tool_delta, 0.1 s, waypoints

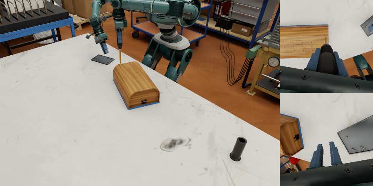R -225 727 1436, 33 86 -39, -55 51 66, 17. L -109 549 1242, 0 100 0, -10 0 100, 31. Base. Camera 1586, 1 60 80, 100 -1 0

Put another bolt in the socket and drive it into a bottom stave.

R497514507479504537500 L500500499500500499469 B500500500
